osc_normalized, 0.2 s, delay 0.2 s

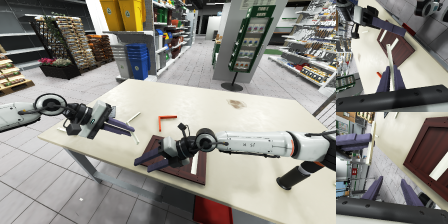R 374 106 95, -6 82 -57, 8 -57 -82, 62. L 486 184 164, 29 -63 -72, -50 54 -68, 12. Base. Head 2 38. Camera 157 4 529, 79 3 -61, 4 -100 0

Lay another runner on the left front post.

[-0.088, 0.087, 0.047, 0.193, -0.052, 0.024, 0.02, -0.061, -0.129, 0.082, -0.147, -0.154, -0.057, 1.00, 0.000, 0.000, 0.000, 0.000, 0.000]
